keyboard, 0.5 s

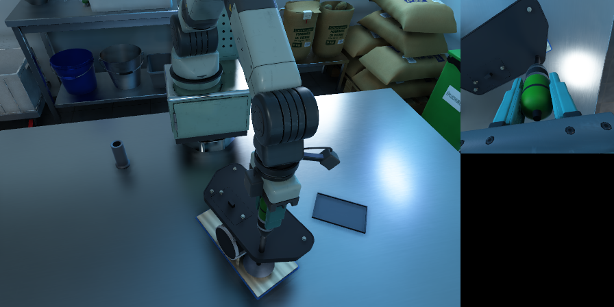R 77 481 344, 1 100 1, 31 1 -95, 36. Camera 1517, 1 69 72, 100 -2 0

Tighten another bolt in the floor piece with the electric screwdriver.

> r3 w1 x10
